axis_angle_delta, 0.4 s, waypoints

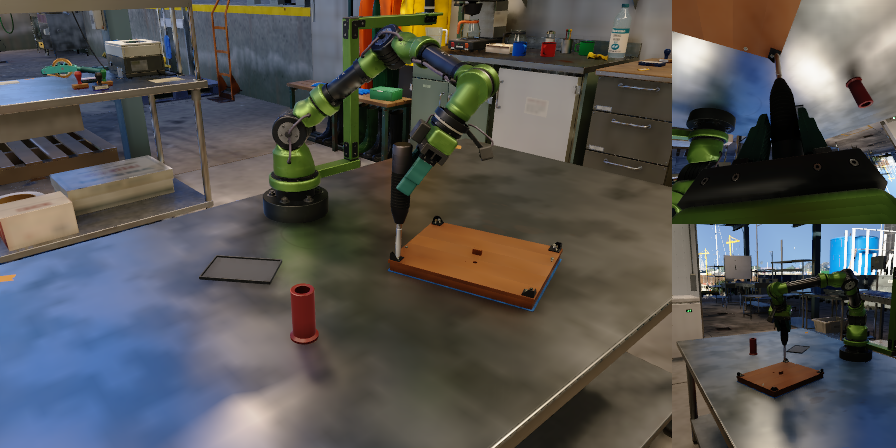R 411 -26 192, -37 -41 -83, 75 -66 0, 39. Camera 1079 -730 534, -71 57 -40, 63 78 -2

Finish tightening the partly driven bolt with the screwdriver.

position: 0.0 0.0 -0.4; rotation: -0.94 0.34 0.02 0.1; gripper: 3.0
